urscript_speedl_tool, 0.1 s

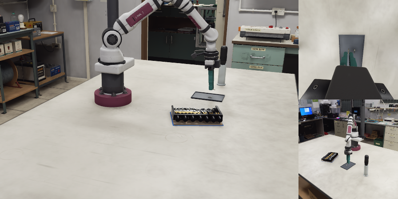R 303 482 1571, 7 100 0, -42 3 -91, 6. Camera 532, 0 33 94, 100 -1 0

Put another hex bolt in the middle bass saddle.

speedl(in_tool([0.090, 0.118, -0.136, 0.51, -0.56, 0.82]), a=5)
rq_move(254)
